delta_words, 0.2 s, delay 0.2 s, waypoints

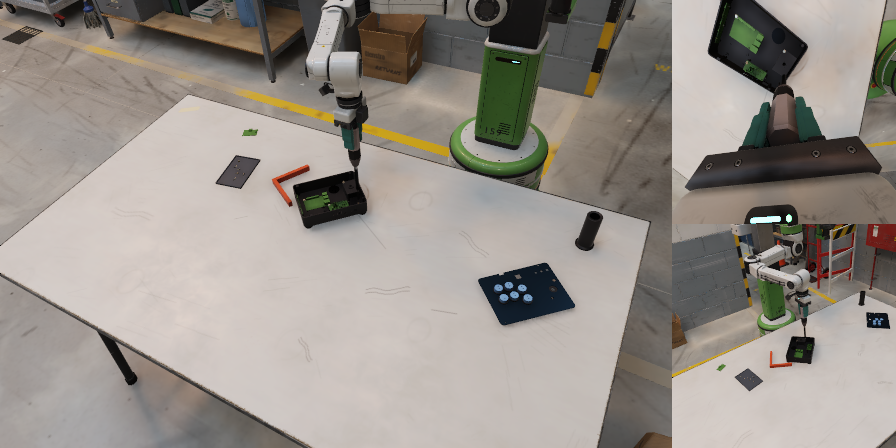R -35 900 1163, 1 100 0, 51 0 86, 33. Base. Camera 1897, -7 73 68, 100 9 0

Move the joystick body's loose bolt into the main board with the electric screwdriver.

R up 3 tipaway 0 close 33 B500500500
